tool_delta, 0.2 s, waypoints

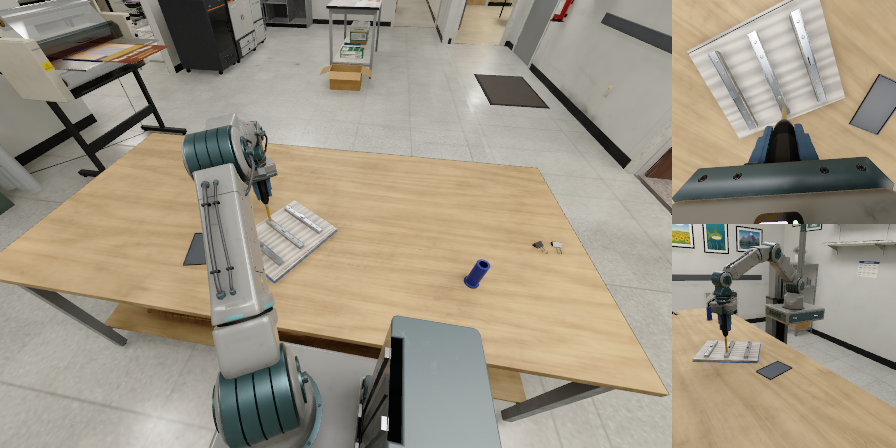R -252 618 723, 1 100 -3, -86 -1 -51, 29. Base. Head -80 47. Camera 785, 0 73 68, 100 0 0

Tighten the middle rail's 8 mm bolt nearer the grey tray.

R500500501500500500490 B500500500
